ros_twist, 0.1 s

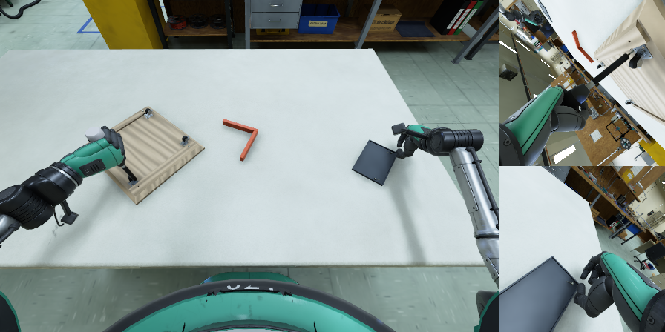R 518 -470 26, 8 -3 -100, 92 -38 8, 1, tips 18 35 106, 19 59 108, 7 43 74, -10 40 66, -21 39 59. L 461 342 169, 96 27 -8, -25 95 17, 0, tips 35 -64 102, 20 -38 67, 5 -37 67, -10 -33 62, -22 -32 59. Base. Head 0 52. Camera 112 0 561, 54 0 -84, 0 -100 0

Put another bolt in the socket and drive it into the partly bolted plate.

right_twist: {linear: {x: 0.000, y: 0.000, z: 0.000}, angular: {x: 0.00, y: 0.00, z: 0.00}}
right_gripper: {position: 0.001}
right_thumb: {thumb_x: 0.000, thumb_y: 0.000, thumb_z: 0.000}
right_index: {index_x: 0.000, index_y: 0.000, index_z: 0.000}
right_middle: {middle_x: 0.000, middle_y: 0.000, middle_z: 0.000}
right_ring: {ring_x: 0.000, ring_y: 0.000, ring_z: 0.000}
right_little: {little_x: 0.000, little_y: 0.000, little_z: 0.000}
left_twist: {linear: {x: 0.000, y: 0.000, z: 0.000}, angular: {x: 0.00, y: 0.00, z: 0.00}}
left_gripper: {position: 0.000}
left_thumb: {thumb_x: 0.000, thumb_y: 0.000, thumb_z: 0.000}
left_index: {index_x: 0.000, index_y: 0.000, index_z: 0.000}
left_middle: {middle_x: 0.000, middle_y: 0.000, middle_z: 0.000}
left_ring: {ring_x: 0.000, ring_y: 0.000, ring_z: 0.000}
left_little: {little_x: 0.000, little_y: 0.000, little_z: 0.000}
cmd_vel: {linear: {x: 0.000, y: 0.000}, angular: {z: 0.00}}
head: {pan: 0.00, tilt: 0.00}
